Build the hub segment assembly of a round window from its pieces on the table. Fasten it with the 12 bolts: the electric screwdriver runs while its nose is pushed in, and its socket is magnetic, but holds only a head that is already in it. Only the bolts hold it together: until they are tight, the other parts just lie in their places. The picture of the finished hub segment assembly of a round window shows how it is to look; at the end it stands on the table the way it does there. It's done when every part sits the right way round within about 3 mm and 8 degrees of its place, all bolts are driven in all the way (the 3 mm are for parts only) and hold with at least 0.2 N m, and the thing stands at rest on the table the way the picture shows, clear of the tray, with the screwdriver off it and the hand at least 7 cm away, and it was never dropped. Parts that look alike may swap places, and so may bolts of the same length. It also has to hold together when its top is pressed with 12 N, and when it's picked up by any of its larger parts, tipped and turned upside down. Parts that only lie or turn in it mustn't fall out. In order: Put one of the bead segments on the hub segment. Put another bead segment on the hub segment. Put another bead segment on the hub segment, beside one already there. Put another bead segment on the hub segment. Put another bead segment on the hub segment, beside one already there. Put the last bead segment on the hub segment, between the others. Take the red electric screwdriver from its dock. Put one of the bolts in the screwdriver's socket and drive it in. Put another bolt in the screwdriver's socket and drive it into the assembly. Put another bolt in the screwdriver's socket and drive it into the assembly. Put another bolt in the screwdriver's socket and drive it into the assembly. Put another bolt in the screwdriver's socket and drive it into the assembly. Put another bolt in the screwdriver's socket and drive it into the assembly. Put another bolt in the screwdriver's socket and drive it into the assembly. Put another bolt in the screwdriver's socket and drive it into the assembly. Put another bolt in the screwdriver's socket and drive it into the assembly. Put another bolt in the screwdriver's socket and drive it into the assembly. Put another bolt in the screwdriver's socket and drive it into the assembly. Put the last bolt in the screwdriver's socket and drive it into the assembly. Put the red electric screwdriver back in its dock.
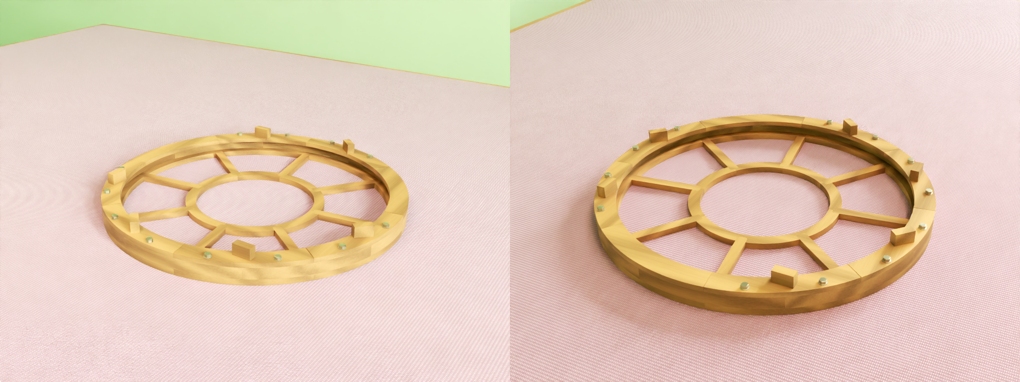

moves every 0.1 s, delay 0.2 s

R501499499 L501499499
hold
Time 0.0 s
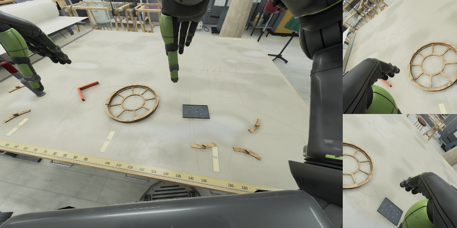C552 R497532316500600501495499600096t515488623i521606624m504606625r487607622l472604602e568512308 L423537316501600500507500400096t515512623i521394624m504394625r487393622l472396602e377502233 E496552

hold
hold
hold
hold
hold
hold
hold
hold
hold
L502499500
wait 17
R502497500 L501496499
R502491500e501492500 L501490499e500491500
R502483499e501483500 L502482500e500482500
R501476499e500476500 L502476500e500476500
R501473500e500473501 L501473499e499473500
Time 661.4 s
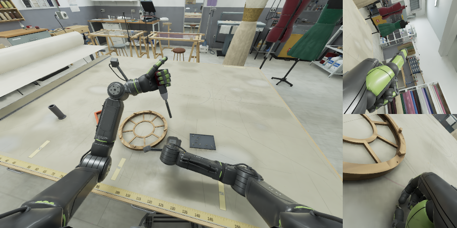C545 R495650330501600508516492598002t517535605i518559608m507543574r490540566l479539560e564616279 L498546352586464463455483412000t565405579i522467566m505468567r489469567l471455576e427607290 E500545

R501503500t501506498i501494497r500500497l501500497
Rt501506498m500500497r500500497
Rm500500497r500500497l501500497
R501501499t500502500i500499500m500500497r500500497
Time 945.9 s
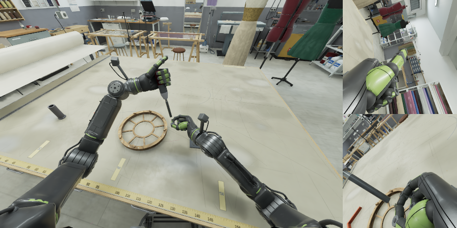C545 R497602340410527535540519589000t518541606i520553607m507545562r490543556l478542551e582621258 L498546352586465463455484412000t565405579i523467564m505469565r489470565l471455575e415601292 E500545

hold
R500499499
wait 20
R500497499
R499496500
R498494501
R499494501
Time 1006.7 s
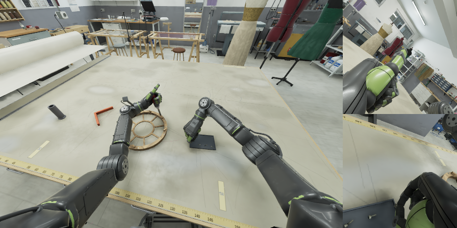C545 R527640338504599487422495438000t518540606i519553607m507545563r490543556l478542551e575593296 L487597377598495481484530406000t565405579i523467564m505470564r489470565l472455576e442609290 E500545

R494490500492521494500t501506497 L486508477513500491500
R494491500492521494500 L490499483508500495500
R495492500491521494500 L495486489502501498500
R495491499491521495500 L498473489497502499500e490507490
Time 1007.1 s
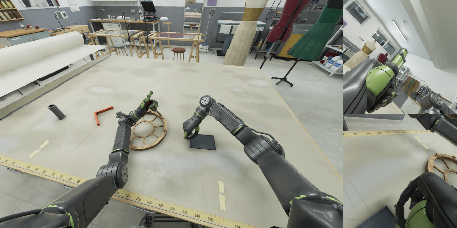C545 R524636338508596474406499467000t518540606i519553607m507545563r490543556l478542551e576593296 L482599367597486479489550414000t565405579i523467564m505470564r489470565l471455576e442614284 E500545

R496491499491521496500 L502465487493504499500e481508488
R496491499491521497500 L509460486488507499500r500497494e475504492
R496491499490521498500 L515458487484509499500e468498497
R496491500490521499500 L518457488482510499500e464491503
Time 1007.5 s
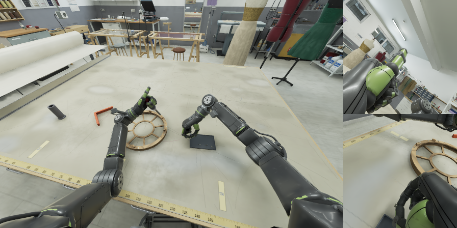C545 R522632337504591458400504499000t518540606i519553607m507545563r490543556l478542551e578593295 L482588362596483476486543411000t565405579i523467564m505470564r489470565l471455576e438617279 E500545

R497492500490521500500 L518456489481510499500
R498492499490521500500 L518455489481509500500e477484513
R498492498490521501500 L519454489482509501500
R496492497490521502500 L519456488482510502500
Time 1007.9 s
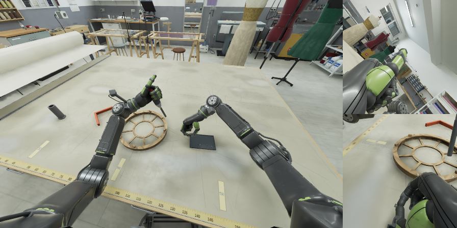C545 R520629337489583445405507530000t518540606i519553607m507545563r490543556l478542551e581595292 L489569357591474468472517406000t565405579i523467564m505470564r489470564l471455575e425615280 E500545

R496493498490521503500 L518460488482510503500
R496493498490521504500 L514467490485507503500
R496494498491521504500 L509476493490505502500
R495494497491521505500 L504487496495503501500
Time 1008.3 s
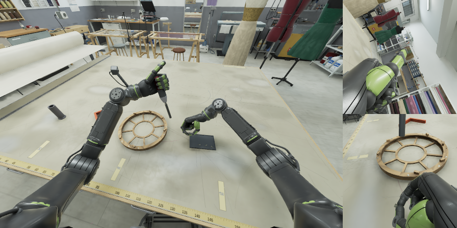C545 R518626337467573440419511558000t518540606i519553607m507545563r490543556l478542551e586598287 L497551352587467463458490410000t565405579i523467564m505470564r489470564l471455575e416606288 E500545

R495494497491521506500e514508482 L501495498
R495495497492521506500
R494496496492521507500
R494497495493521508500
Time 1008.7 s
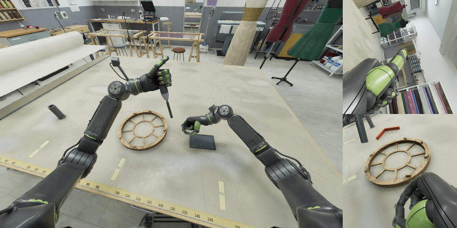C545 R515623336443562445440515579000t518540606i519553607m507545563r490543556l478542551e591602279 L499546351586466462455484412000t565405579i523467564m505470564r489470564l471455575e414601291 E500545

R493498495494521508500
R492498495494521508500
R492498495494521509500
R491499495495521510500
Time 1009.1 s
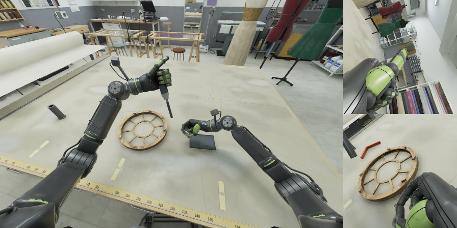C545 R512621335421549462466518592000t518540606i519553607m507545563r490543556l478542551e596606268 L499546351586466462455484412000t565405579i523467564m505470564r489470564l471455575e414601291 E500545

R491500494496521510500
R491499494497521510500
R489498494497521510500
R489498494498521510500
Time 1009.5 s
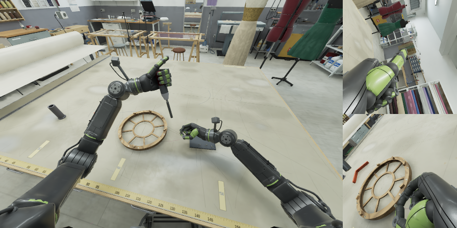C545 R508621334407534487494522597000t518540606i519553607m507545563r490543556l478542551e597611256 L499546351586466462455484412000t565405579i523467564m505470564r489470564l471455575e414601291 E500545

R490500494499521510500
R492500495499517508500
R494500497500512506500
R497500499500506503500
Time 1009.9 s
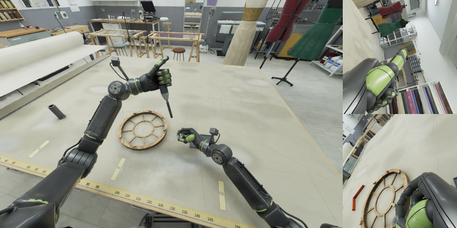C545 R503620333403519516521525594000t518540606i519553607m507545563r490543556l478542551e585623241 L499546351586466462455484412000t565405579i523467564m505470564r489470564l471455575e415601292 E500545

R499499499500502501500
R501499499
hold
hold
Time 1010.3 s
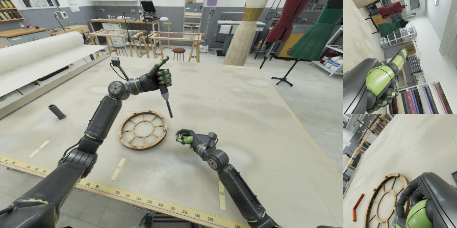C545 R502620333404515524528526592000t518540606i519553607m507545563r490543556l478542551e576627234 L499546351586466462455484412000t565405579i523467564m505470564r489470564l471455575e415601292 E500545

hold
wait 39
R498492501
R496480505499499500500
R494473508498498500500
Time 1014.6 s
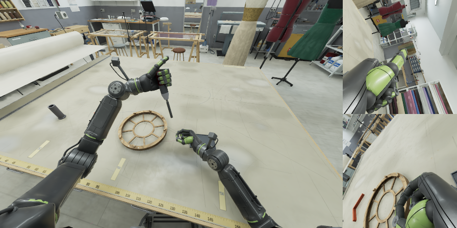C545 R502620333404515524527526592000t518540606i519553607m507545563r490543556l478542551e576627234 L499546351586466462455484412000t565405579i523467564m505470564r489470564l471455575e415601292 E500545

R493471509498498501500
R492471509498498501500
R493472509498498501500
R495478506
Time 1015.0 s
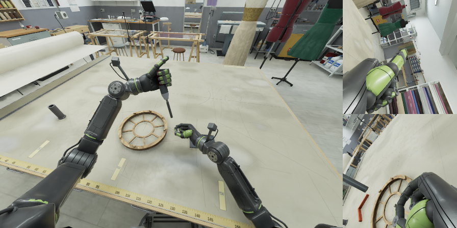C545 R500610336404515522525529592000t518540606i519553607m507545563r490543556l478542551e573627241 L499546351586466463455484412000t565405579i523467564m505470564r489470564l471455575e415601292 E500545

R498489502
hold
R500499499
hold
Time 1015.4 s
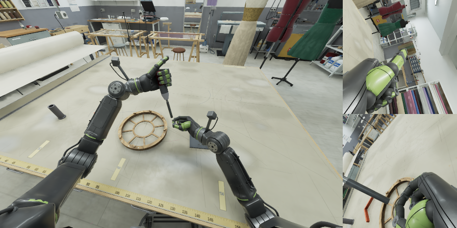C545 R498602339403515520523531592000t518540606i519553607m507545563r490543556l478542551e571627249 L499546351586466463455484412000t565405579i523467564m505470564r489470564l471455575e415601292 E500545

hold
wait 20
R500497500
R500495501
R499494501
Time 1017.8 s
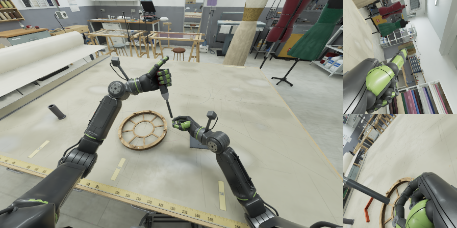C545 R498602339403515520523531592000t518540606i519553607m507545563r490543556l478542551e570627249 L499546351586466462455484412000t565405579i523467564m505470564r489470564l471455575e415601292 E500545

R499494500
R499494499
R499495500
R499496499
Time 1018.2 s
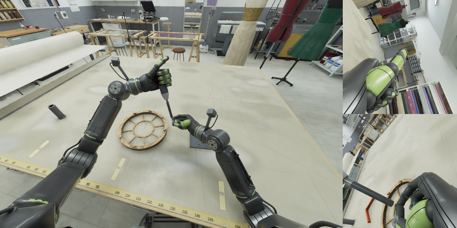C545 R497600340403515520523531592000t518540606i519553607m507545563r490543556l478542551e570627251 L499546351586466463455484412000t565405579i523467564m505470564r489470564l471455575e415601292 E500545

hold
R501499499
R502499500
R502499501
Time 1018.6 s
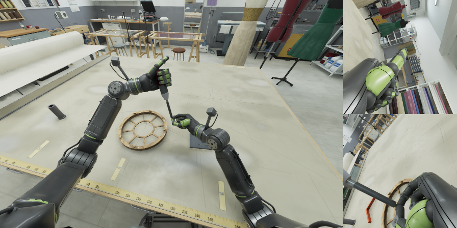C545 R497599340403515520523531592000t518541606i519553607m507545563r490543556l478542551e569627252 L499546351586466462455484412000t565405579i523467564m505470564r489470564l471455575e415601292 E500545

R500500501
hold
R499499498
R499498497
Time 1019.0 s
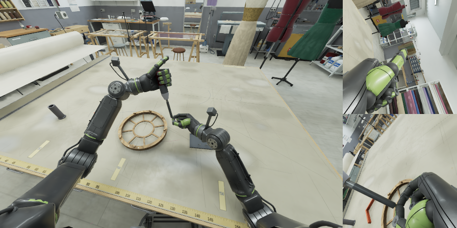C545 R497599341403515520523531592000t518541606i519553607m507545563r490543556l478542551e570626252 L499546351586466462455484412000t565405579i523467564m505470564r489470564l471455575e415601292 E500545

hold
R500498499
R500497500
hold
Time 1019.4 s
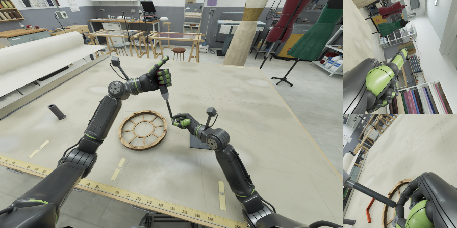C545 R497599340403515520523531592000t518541606i519553607m507545563r490543556l478542551e569626252 L499546351586466462455484412000t565405579i523467564m505470564r489470564l471455575e415601292 E500545

hold
hold
hold
hold
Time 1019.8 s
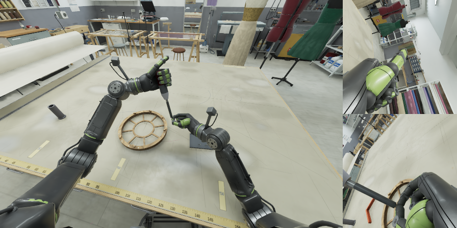C545 R497598341403515520523531592000t518540606i519553607m507545563r490543556l478542551e569626252 L499546351586466462455484412000t565405579i523467564m505470564r489470564l471455575e415601292 E500545

hold
hold
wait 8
Rt501504498i501496498
Rt500501500i500499500
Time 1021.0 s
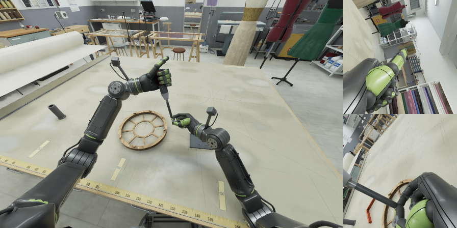C545 R497598341403515520523530592000t518540606i519553607m507545563r490543556l478542551e569626252 L499546351586466462455484412000t565405579i523467564m505470564r489470564l471455575e415601292 E500545

Rt500498500i500502500
Rt500496500i499504500
Rt500493501i499507500m500499502r500499501l500499501
Rt500495500i499506500m500499505r500498504
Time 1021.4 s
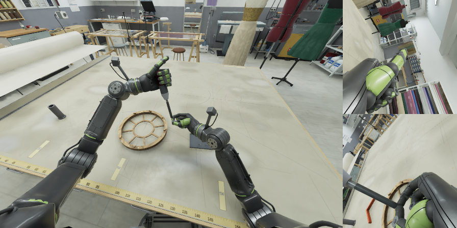C545 R497598341403515520523531592000t518540606i519553607m507545563r490543556l478542551e569626252 L499546351586466462455484412000t565405579i523467564m505470564r489470564l471455575e415601292 E500545

Rm500500506r500499504l501498505
Rm500500506r500498504l501499504
R503500498m499500506r500499506l501499506
R511502495m499500502
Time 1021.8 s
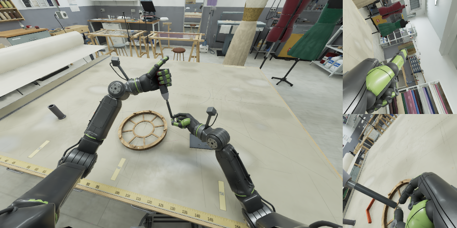C545 R497598341403515520523531592003t518534606i518560607m507545568r490541560l478540554e569626252 L499546351586466462455484412000t565405579i523467564m505470564r489470564l471455575e415601292 E500545

R517503494m500500502r500501503l500499504
R519502494m500500502r500500502l500500502
R515501495m500499503r500500501
R508500498m500500502
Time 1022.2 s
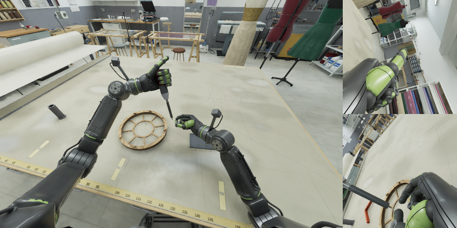C545 R502600339403515520524531592004t518534606i518560607m506544572r490540565l479539559e573626250 L499546351586466462455484412000t565405579i523467564m505470564r489470564l471455575e415601292 E500545

Rm500500501
hold
hold
hold
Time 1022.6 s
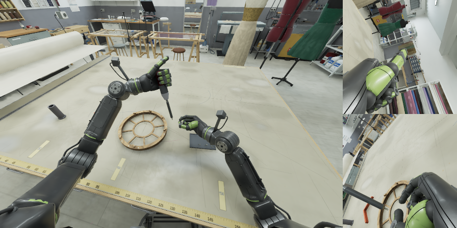C545 R505600338403515520523531592003t518534606i518560607m506544574r490540566l479539560e577625248 L499546351586466463455484412000t565405579i523467564m505470564r489470564l471455575e415601292 E500545

hold
hold
hold
hold
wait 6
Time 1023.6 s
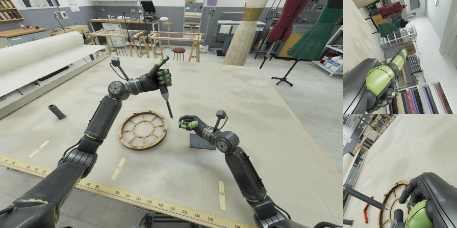C545 R505600338403515520523531592003t518534606i518560607m506544574r490540566l479539560e577625248 L499546351586466462455484412000t565405579i523467564m505470564r489470564l471455575e415601292 E500545

hold
hold
hold
hold
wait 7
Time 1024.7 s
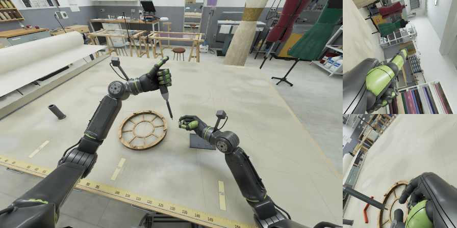C545 R505600338403515520523531592003t518534606i518560607m506544574r490540566l479539560e577625248 L499546351586466462455484412000t565405579i523467564m505470564r489470564l471455575e415601292 E500545

hold
hold
hold
hold
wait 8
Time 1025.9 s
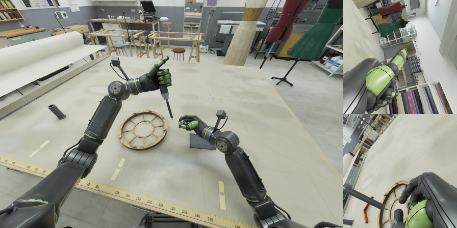C545 R505600338403515520523531592003t518534606i518560607m506544574r490540566l479539560e577625248 L499546351586466462455484412000t565405579i523467564m505470564r489470564l471455575e415601292 E500545

hold
hold
hold
hold
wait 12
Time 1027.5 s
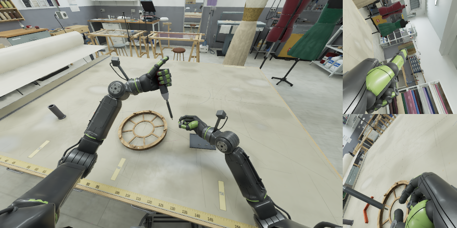C545 R505600338403515520523531592003t518534606i518560607m506544574r490540566l479539560e577625248 L499546351586466462455484412000t565405579i523467564m505470564r489470564l471455575e415601292 E500545

hold
hold
hold
hold
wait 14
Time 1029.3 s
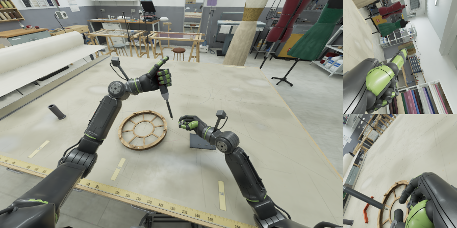C545 R505600338403515520523531592003t518534606i518560607m506544574r490540566l479539560e577625248 L499546351586466462455484412000t565405579i523467564m505470564r489470564l471455575e415601292 E500545

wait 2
R501500498500499498500 L499499502
R506504498500498492500t500503499i501497499m500500499r500500499l500500499 L495503510502498502500
R513510499500497484500t500505498i501495498m500500497r500500497l501500497 L491507520505495504500
R519515499500495476500t500506497i501494497 L487513531507492506500
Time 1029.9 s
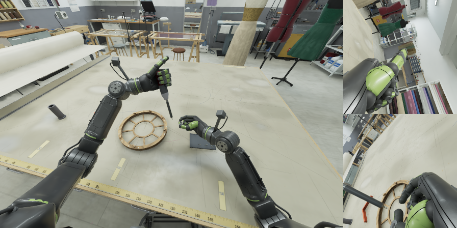C545 R506601338403517519523530592003t518534606i518560607m506544574r490540566l479539560e577625248 L499547352586466463456484412000t565405579i523467564m505470564r489470564l471455575e415601292 E500545

R522519498499494471500t499499501i499501501m500499500r500500499l501500500 L486517538508490508500
R523520497499494469500i499503502m500500502r500500502l500500502 L485519539508490508500
R522521497500493469500t500496502 L486520537508490508500e504490508
R521521497500493469500t500498501m500500502r500500502 L487521534507490509500
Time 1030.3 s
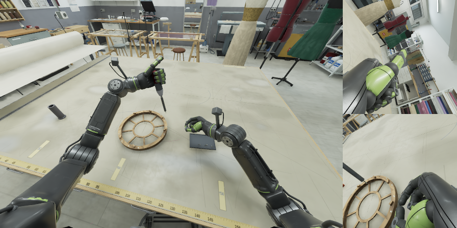C545 R515610337416552512526522594000t518538605i519557606m506543572r490540564l479539558e587619254 L493554368593478471468490406000t565405579i523467564m505470564r489470564l471455575e416599294 E500545

R520522496500494470500m500500501l500500501 L488522531506491508500
R519523497500495474500 L490521526505493507500m500496493
R519523498500495478500 L493520521504494506500
R518522498500496480500 L493519518503495505500
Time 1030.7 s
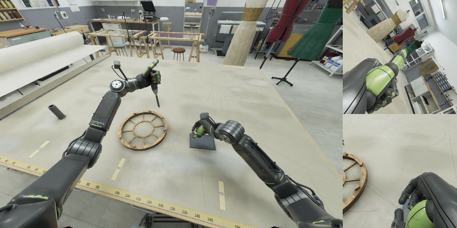C545 R525621336447585505525510596002t517535606i518559608m506543574r490540566l479539559e595611261 L488566383598491482481497402000t565405579i523467564m505470564r489470564l471455575e419595297 E500545

R517522498500496481500 L493521517503495504500
R516523498501496481500 L493521517503495505500
R515523498501496481500 L493522516502495505500
R516523497501496481500 L495522513502496504500
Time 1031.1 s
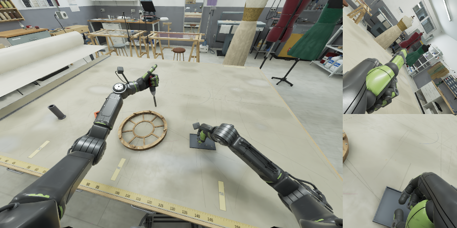C545 R534632335475597501520504598002t517534606i518559608m506543574r490540566l479539560e597608263 L485576392599498489489502401000t565405579i523467564m505470564r489470564l471455575e423594300 E500545

R514520497502497484500 L497522508502497503500
R507511498501498491500 L499521503501498502500
L499520500
L499511499
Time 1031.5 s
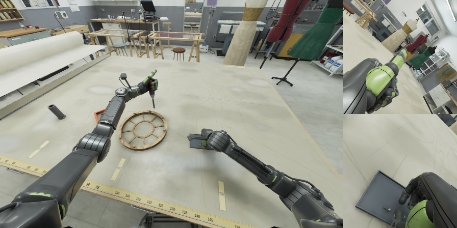C545 R541642334500600502515498599002t517534606i518559608m506543574r490540566l479539560e597608262 L483586398600503494494504400000t565405579i523467564m505470564r489470564l471455575e427593301 E500545

hold
hold
hold
hold
hold
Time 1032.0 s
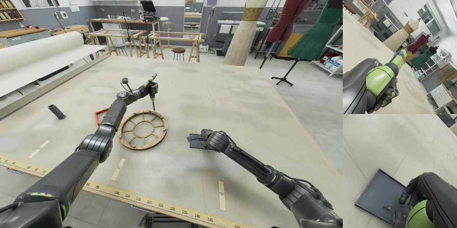C545 R541642335501600502515498599002t517534606i518559608m506543574r490540566l479539560e597608263 L483591398600503494494504400000t565405579i523467564m505470564r489470564l471455575e429593301 E500545

hold
hold
hold
hold
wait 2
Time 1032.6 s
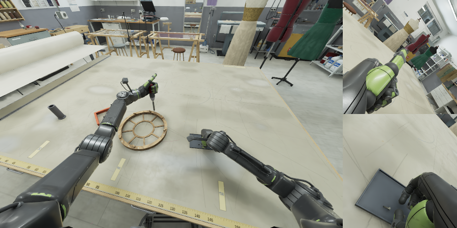C545 R541642335501600502515498599002t517534606i518559608m506543574r490540566l479539560e597608263 L483591398600503494494504400000t565405579i523467564m505470564r489470564l471455575e428593301 E500545

hold
hold
hold
hold
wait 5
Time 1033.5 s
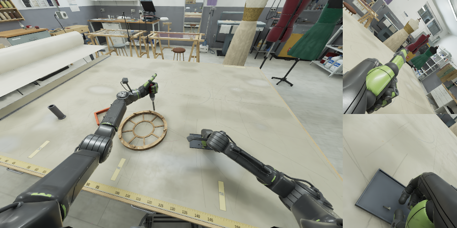C545 R541642335501600502515498599002t517534606i518559608m506543574r490540566l479539560e597608263 L483591398600503494494504400000t565405579i523467564m505470564r489470564l471455575e428593301 E500545

hold
hold
hold
hold
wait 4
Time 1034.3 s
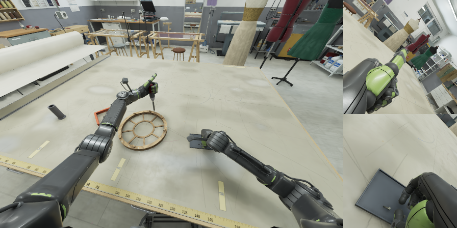C545 R541642335501600502515498599002t517534606i518559608m506543574r490540566l479539560e597608263 L483591398600503494494504400000t565405579i523467564m505470564r489470564l471455575e428593301 E500545

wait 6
L500499499
L499502500
L498503500
L499502500
